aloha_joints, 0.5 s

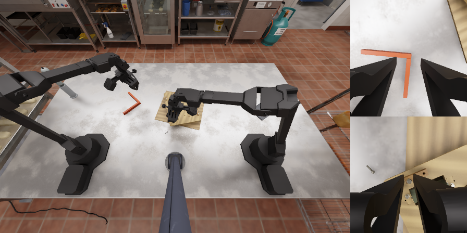R joints 69 30 78 3 61 -13, 241 26 830, 3 21 -98, 99 -16 0, 11. L joints 34 5 100 1 65 -9, 396 237 904, 13 -11 -98, -68 -74 -1, 30. Head 0 60. Camera -93 0 1412, 50 0 -87, 0 -100 0
[0.599, 0.080, 1.751, 0.017, 1.139, -0.153, 0.45, 1.205, 0.516, 1.360, 0.050, 1.057, -0.227, 0.17, 0.001, 1.046]

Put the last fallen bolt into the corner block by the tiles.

[0.660, 0.099, 1.749, 0.014, 1.136, -0.401, 0.45, 1.085, 0.410, 1.398, 0.048, 1.126, -0.208, 0.46, 0.001, 1.046]
